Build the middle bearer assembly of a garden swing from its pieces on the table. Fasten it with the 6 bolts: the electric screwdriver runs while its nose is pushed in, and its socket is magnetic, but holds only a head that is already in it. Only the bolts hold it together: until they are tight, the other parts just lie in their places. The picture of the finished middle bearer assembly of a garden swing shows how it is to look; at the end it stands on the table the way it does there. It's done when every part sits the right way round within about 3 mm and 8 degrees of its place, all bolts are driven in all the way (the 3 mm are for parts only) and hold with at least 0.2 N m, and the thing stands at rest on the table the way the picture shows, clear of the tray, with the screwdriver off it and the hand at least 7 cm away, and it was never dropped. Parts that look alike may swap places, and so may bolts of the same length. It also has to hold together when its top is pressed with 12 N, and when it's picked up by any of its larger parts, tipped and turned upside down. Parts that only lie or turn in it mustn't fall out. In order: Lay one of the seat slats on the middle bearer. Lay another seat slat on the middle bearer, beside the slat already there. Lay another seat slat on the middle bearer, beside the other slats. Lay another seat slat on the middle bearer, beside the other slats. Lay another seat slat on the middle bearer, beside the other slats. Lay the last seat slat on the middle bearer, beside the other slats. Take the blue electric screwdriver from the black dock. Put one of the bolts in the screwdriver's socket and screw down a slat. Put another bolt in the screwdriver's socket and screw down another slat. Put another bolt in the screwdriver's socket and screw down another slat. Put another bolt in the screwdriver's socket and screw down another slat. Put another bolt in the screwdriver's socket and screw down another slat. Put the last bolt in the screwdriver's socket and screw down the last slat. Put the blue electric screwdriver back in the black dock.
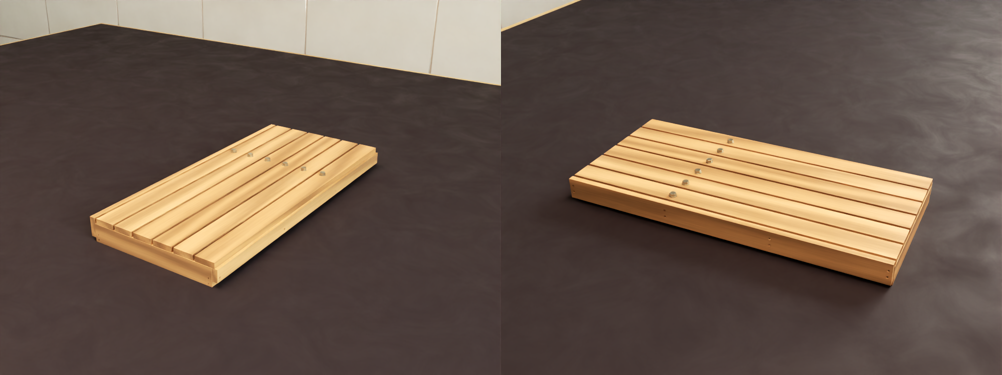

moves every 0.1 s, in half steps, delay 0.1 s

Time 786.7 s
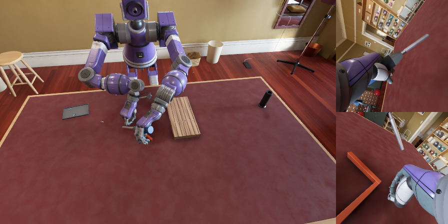C547 R448694410499600500447499415000t518541606i519554607m507545563r490543556e389648453 L477663360505586449581526552000t519433614i522426625m505457621r487439621e519632464

R493480490495500490500
R487478481489498481500
R484482475484498473500
R480482469482500469500
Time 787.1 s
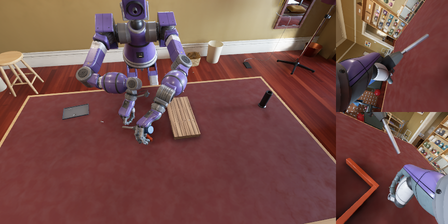C547 R447690407507600496448500415000t518541606i519554607m507545563r490543556e385647454 L477663360505586449581526552000t519433614i522426625m505457621r487439621e519632464

R480480467480498469500
R480480467480498469500e445496522
R481480465482500469500
R479480465482500469500
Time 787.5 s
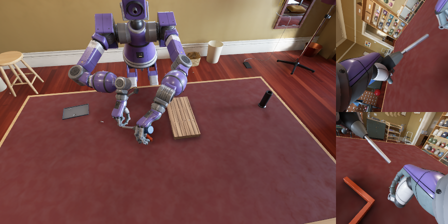C547 R443686399530594481448499414000t518541606i519554607m507545563r490543556e372647459 L477663360505586449581526552000t519433614i522426625m505457621r487439621e519632464

R479482465480498469500
R482482467480498471500i501494496 Lt503475481
R482480467482500473500
R492482477487500481500
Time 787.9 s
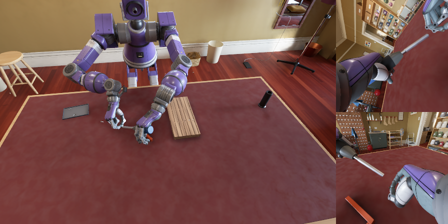C547 R440681391550581469449499414000t518541606i520554607m507545563r490543556e363648465 L477663360505586449581526552000t519433615i522426625m505457621r487439621e519632464

R505488486493500490500 Lt503475480
R507492491498500496500t501504498
hold
hold
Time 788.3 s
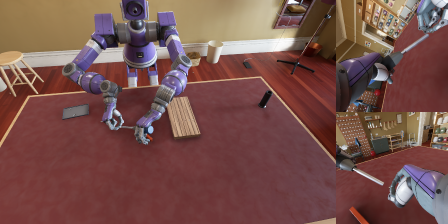C547 R440678387557574465449498414000t518541606i520554607m507545563r490543556e362649466 L477663360505586449581526552000t519433615i522426625m505457621r487439621e519632464

hold
hold
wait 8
R504496498
R512490495
